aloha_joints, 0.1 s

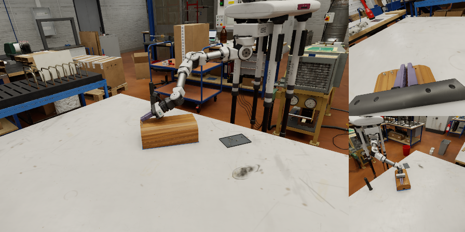R joints 25 89 -116 71 -155 61 105, 1023 1 130, 82 -36 -44, -40 -92 0, 6. Torso joints 679. Base. Camera 1449 1051 661, -47 -77 -42, -84 54 -5
[0.437, 1.545, -2.017, 1.232, -2.708, 1.061, 1.833, 0.06, 0.679, 0.000, 0.000, 0.000]

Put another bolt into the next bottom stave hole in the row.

[0.437, 1.545, -2.017, 1.233, -2.708, 1.062, 1.833, 0.19, 0.679, 0.000, 0.000, 0.000]
